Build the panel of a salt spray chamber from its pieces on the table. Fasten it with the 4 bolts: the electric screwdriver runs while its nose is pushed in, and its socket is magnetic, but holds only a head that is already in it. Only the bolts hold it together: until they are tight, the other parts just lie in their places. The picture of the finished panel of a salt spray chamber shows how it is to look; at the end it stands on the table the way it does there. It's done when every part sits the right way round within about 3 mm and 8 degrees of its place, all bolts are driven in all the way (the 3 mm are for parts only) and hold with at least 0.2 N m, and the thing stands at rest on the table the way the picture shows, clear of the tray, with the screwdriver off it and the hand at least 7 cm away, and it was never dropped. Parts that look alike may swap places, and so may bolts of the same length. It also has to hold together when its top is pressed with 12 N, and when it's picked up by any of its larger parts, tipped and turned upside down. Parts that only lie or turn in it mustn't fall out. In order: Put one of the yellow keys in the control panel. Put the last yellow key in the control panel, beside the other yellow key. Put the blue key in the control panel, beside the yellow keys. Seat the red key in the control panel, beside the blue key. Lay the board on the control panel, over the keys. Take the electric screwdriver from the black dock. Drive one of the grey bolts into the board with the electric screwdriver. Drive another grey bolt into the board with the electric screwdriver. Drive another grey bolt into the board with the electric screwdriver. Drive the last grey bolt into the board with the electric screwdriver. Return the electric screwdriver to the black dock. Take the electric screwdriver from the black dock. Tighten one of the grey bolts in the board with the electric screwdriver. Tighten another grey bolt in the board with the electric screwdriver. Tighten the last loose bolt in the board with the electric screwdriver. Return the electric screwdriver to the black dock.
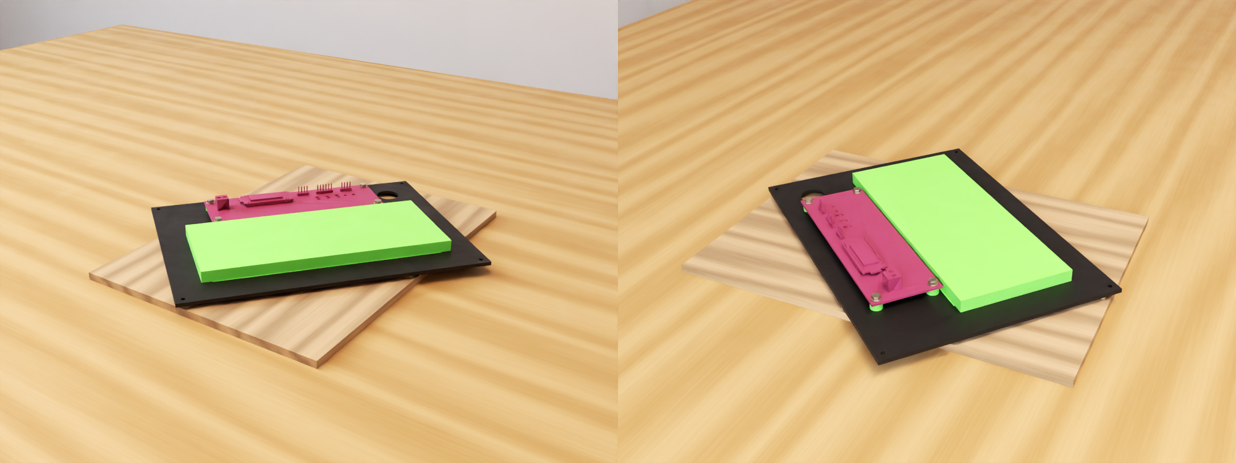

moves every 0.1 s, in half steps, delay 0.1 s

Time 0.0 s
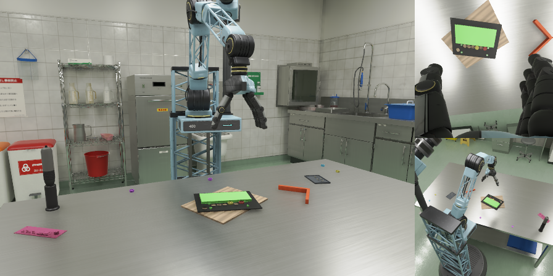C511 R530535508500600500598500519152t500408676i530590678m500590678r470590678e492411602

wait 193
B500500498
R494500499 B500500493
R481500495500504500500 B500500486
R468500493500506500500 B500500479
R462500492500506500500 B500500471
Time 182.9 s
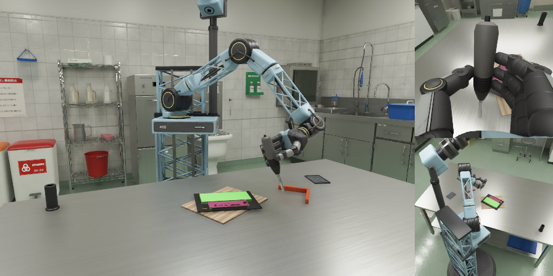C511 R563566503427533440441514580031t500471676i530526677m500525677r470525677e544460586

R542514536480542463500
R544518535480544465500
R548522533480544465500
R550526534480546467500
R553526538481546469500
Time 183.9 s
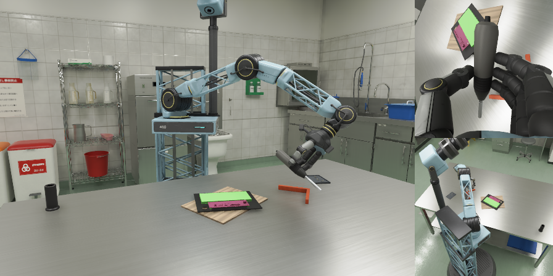C511 R591579524428568490541555573030t500472675i530526677m500526677r470525677e551478583

R567522536488554476500
R567522536488554478500
R565518538491556479500
R567516538493556481500
R569512536495558481500
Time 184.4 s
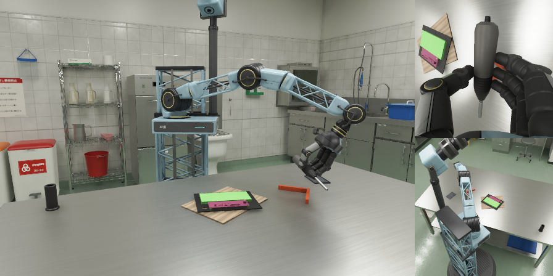C511 R609585535443581514579549537031t500472675i530526677m500526677r470525677e554489581

R570508535497558482500
R569506536499558484500i500485495
R570504535502558486500
R573500539504560487500
R575494539506560489500
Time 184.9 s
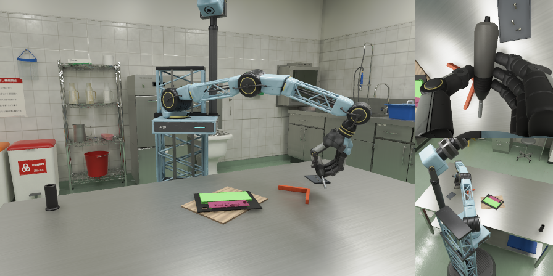C511 R626588544466587534592538495031t500472676i530526677m500526677r470525677e555497579

R573488537510560488500
R573488537515558490500
R571490537517558491500
R575494537519558493500
R576494534523556494500
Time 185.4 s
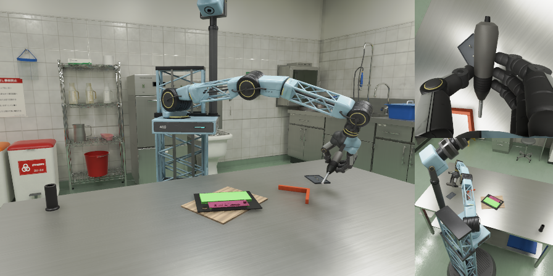C511 R648586556499584555578535448031t500472676i530526677m500526677r470525677e553499576

R576496532528554496500
R576500532530554495500
R574504533532550495500
R568508532532546497500
R546518521524534498500
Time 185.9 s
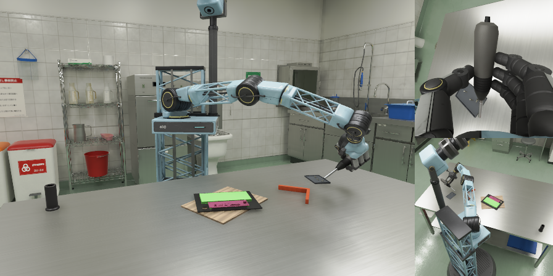C511 R669586565530567568549550429031t500472676i530526677m500526677r470525677e552505574

R516526512514520498500
R498518502506510497500
hold
R498498500
hold
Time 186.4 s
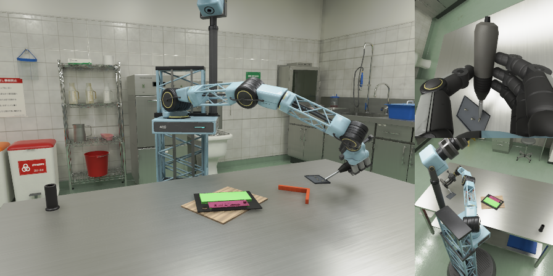C511 R673590568539561569540557428031t500472675i530526677m500526677r470525677e550508571

hold
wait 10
R496498499
R489500498
R486500498
R488498500
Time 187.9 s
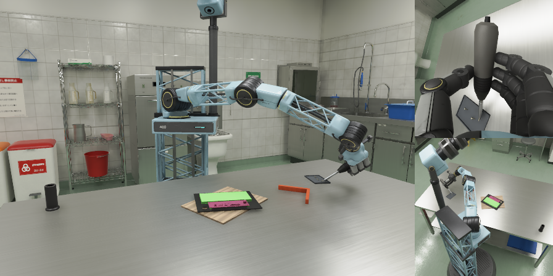C511 R672591568539561569540556428031t500472675i530526677m500526677r470525677e550507571

R494500499
R496500499
R494500499m500485496
R492498501
R488498500
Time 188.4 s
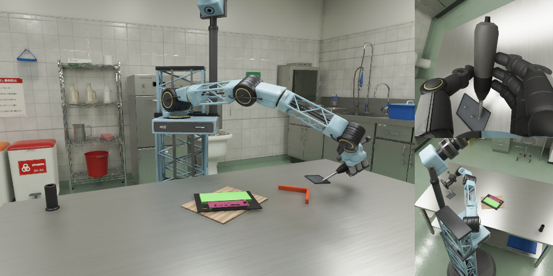C511 R670591567539561569540557428031t500472675i530526677m500526677r470525677e548505569

R484498501
R478498500
R476496500
R476498500
R478498500
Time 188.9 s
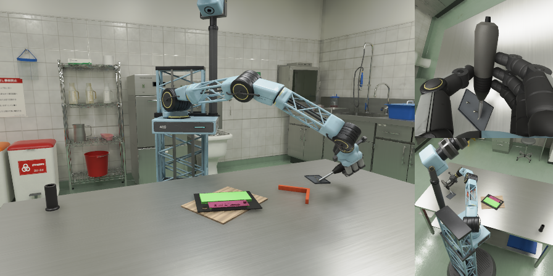C511 R665592568539561569539557428031t500472675i530526677m500526677r470525677e545500567

R480498499
R482496499
R486496498
hold
hold
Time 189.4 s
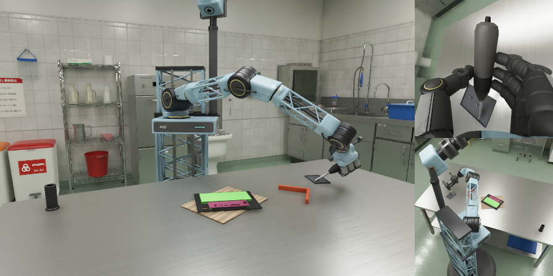C511 R661592567539561569539557428031t500472675i530526677m500526677r470525677e542496565

hold
hold
hold
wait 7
R498496502
hold
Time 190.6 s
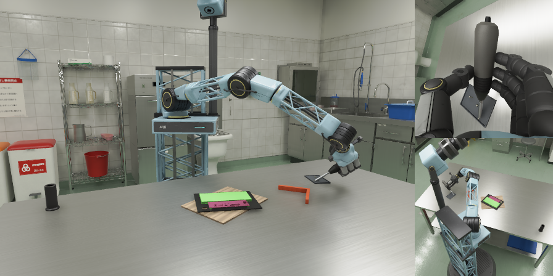C511 R661592567539561569540557428031t500472675i530526677m500526677r470525677e542496565

R498498502m500485495
R498498500
R496498501
R496496501
R496496501496502499500
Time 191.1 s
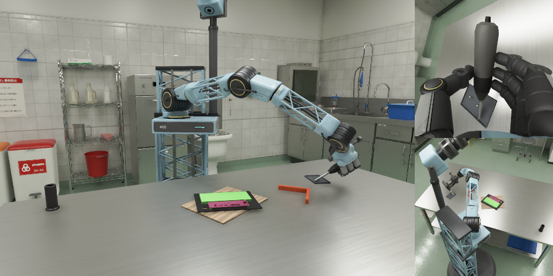C511 R661592568539561569540557428031t500472675i530526677m500526677r470525677e542495565

R496496501492506499500
R494496503484510499500
R494494503480512499500
R494494503478514500500
R494496503478514500500
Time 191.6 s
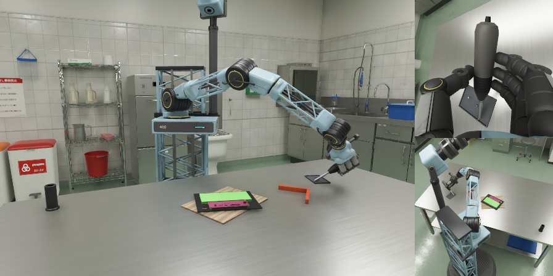C511 R661591568543567560535549420031t500472675i530526677m500526677r470525677e539485566

R494496503480512499500
R494496503484510501500
hold
hold
R496498499506496501500
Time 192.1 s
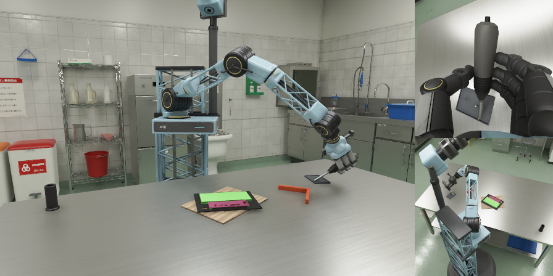C511 R660591569549575545527536411031t500472675i530526677m500526677r470525677e537473569

R495498497514490500500
R497498494518488499500
R497500494520488501500
R497498496520488501500
R497498496520488499500
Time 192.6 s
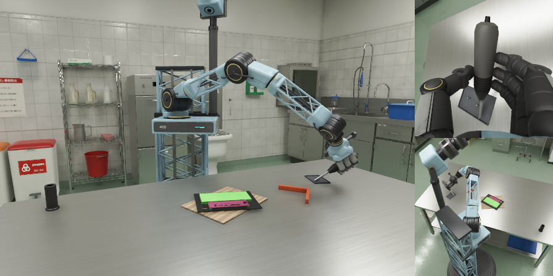C511 R660591568545569557533546418031t500472675i530526677m500526677r470525677e538481566

R497498496518488499500
R497498496514492500500
R498498498508496501500
hold
hold
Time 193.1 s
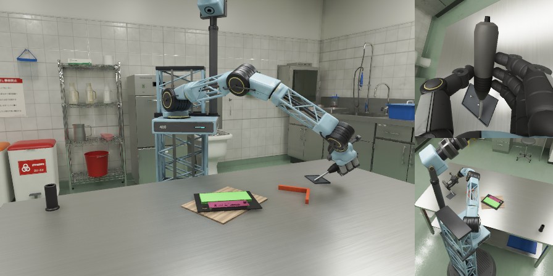C511 R660591568540561569540556428031t500472675i530526677m500526677r470525678e540494564

hold
hold
hold
hold
hold
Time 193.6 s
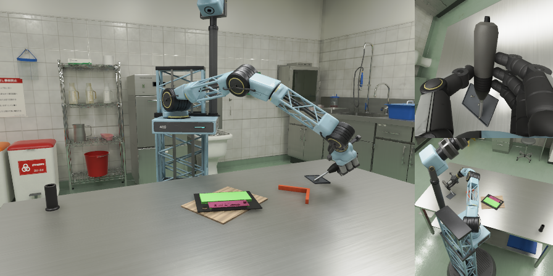C511 R660591568540560569540556428031t500472675i530526677m500526677r470525678e540494564

hold
hold
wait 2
R497498494500504500500
R496498490500508500500
R494498489498512500500
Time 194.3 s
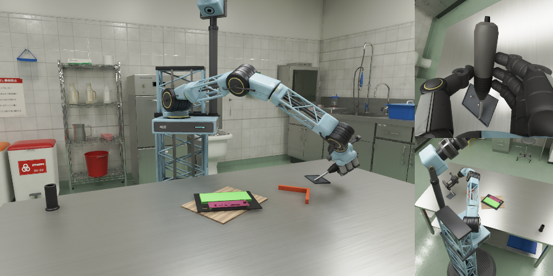C511 R660591567541560569539556427031t500472675i530526677m500526677r470525678e540494564

R494498489498514502500r500483494
R494498489500514502500
R496500488500512500500
R496500490498512500500
R497498492496512501500
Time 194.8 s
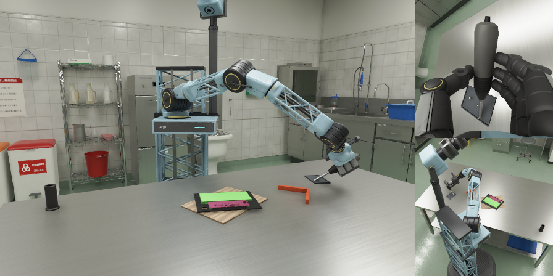C511 R660591564548561563530556423031t500472675i530526677m500526677r470525677e536490561

R495496497490514502500
R496496501482516503500
R495494505476516504500
R495492505474516504500
R494494503478514503500
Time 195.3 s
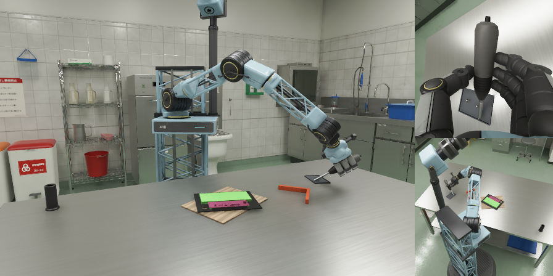C511 R659591564554569548518546413031t500472675i530526677m500526677r470525677e534478563

R496494503480512503500
R496496501
R496496501494502501500
R498498498502498500500
R498498498510492498500
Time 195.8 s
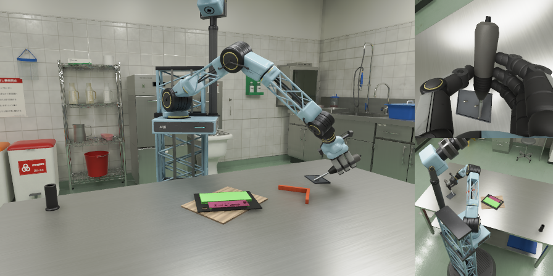C511 R659591564556574536511536408031t500472675i530526677m500526677r470525677e533468568

R497498496516488497500
R495496495520486497500
R495498497520486497500
R495498497520486497500
R498498498518488497500
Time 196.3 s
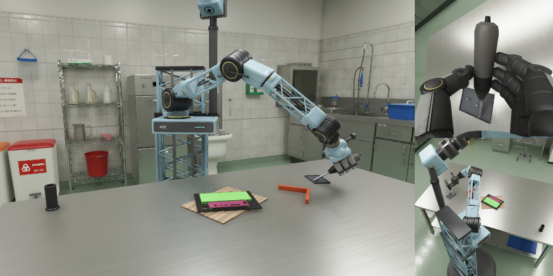C511 R659590564553567553521549416031t500472675i530526677m500526677r470525677e533478563

R498498498516490497500
hold
Ri500486496
hold
hold
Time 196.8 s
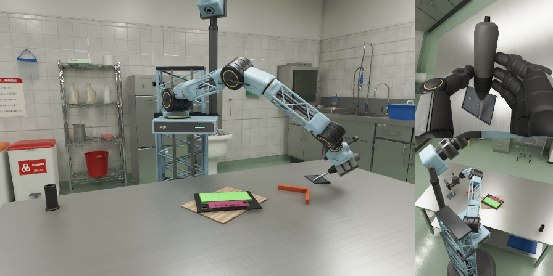C511 R659590564551561561527556422031t500472675i530526677m500526677r470525678e534486560

hold
hold
hold
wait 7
Rm500484495
R498490498
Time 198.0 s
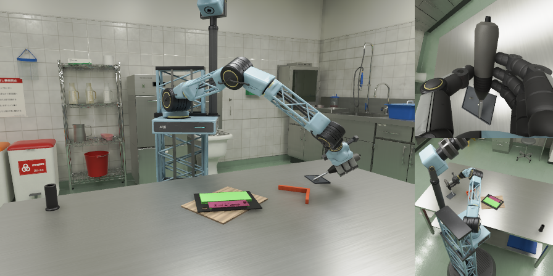C511 R659590564551561561527556422031t500472675i530526677m500526677r470525677e534486560

R501476494500498498500
R489466483502498498500
R456466467501496496500
R425472451501496494500
R414474445502494489500
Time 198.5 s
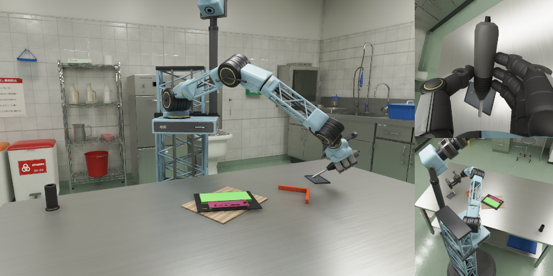C511 R653585559551560562529556422031t500472675i530526677m500526677r470525677e530484559

R412476445502494489500
R413476447502494489500
R411474448502496489500
R407474448504496489500
R407474448504496487500
